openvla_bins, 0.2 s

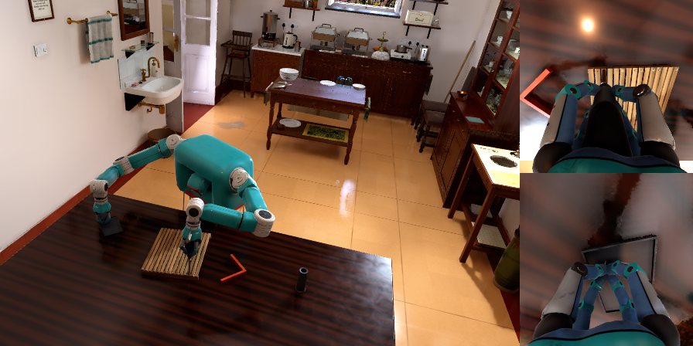R -813 254 2054, -8 87 48, 91 26 -32, 0, tips 0 -6 120, 6 0 121, 0 6 121, -5 0 120. L -303 337 1703, -17 90 40, -74 15 -65, 22, tips 0 18 122, 20 0 122, 0 -17 122, -14 0 122. Base. Camera 2069, 8 -87 -49

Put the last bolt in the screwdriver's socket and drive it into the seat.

128 128 128 128 128 128 0 128 129 128 126 128 127 128 127 127 130 128 127 128 128 128 128 128 128 15 128 128 128 128 128 128 128 128 128 128 128 128 128 128 128
